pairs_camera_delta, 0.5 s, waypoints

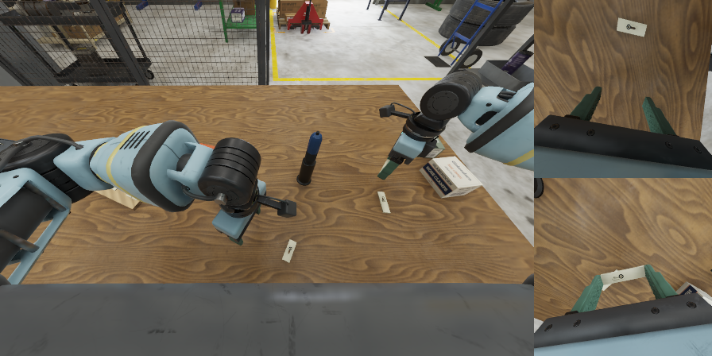R 345 -34 506, 0 58 82, 64 -63 44, 72. L -46 108 415, 1 55 83, -46 74 -49, 72. Base. Head 0 55. Camera 1246, 0 -57 -82

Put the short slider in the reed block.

R: position x=+0 y=+0 z=+1 grip=-4 | L: position x=+93 y=+40 z=-8 rotation rx=+0.4 ry=+0.9 rz=+0.5 grip=+9 | base forward=+0 left=+0 turn_left=+0.0
